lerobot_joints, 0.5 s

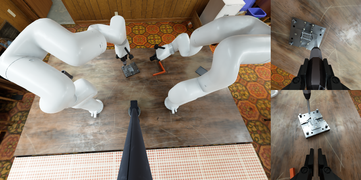R joints 12 -3 -13 144 61 60 47, 431 -182 150, 0 77 -64, 100 0 0, 8. L joints -39 -22 71 126 23 63 -120, 399 63 209, 0 0 -100, -64 77 0, 29. Camera -104 -3 782, 36 -2 -93, -5 -100 0
{"right_j1.pos": 12.0, "right_j2.pos": -3.2, "right_j3.pos": -13.3, "right_j4.pos": 143.6, "right_j5.pos": 60.7, "right_j6.pos": 60.3, "right_j7.pos": 47.0, "right_grip.pos": 9, "left_j1.pos": -39.0, "left_j2.pos": -21.7, "left_j3.pos": 71.2, "left_j4.pos": 126.0, "left_j5.pos": 23.0, "left_j6.pos": 63.1, "left_j7.pos": -119.8, "left_grip.pos": 32}

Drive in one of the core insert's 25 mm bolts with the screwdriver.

{"right_j1.pos": 12.0, "right_j2.pos": -3.2, "right_j3.pos": -13.3, "right_j4.pos": 143.6, "right_j5.pos": 60.7, "right_j6.pos": 60.3, "right_j7.pos": 47.0, "right_grip.pos": 10, "left_j1.pos": -39.0, "left_j2.pos": -21.7, "left_j3.pos": 71.8, "left_j4.pos": 127.3, "left_j5.pos": 23.2, "left_j6.pos": 61.5, "left_j7.pos": -119.9, "left_grip.pos": 0}
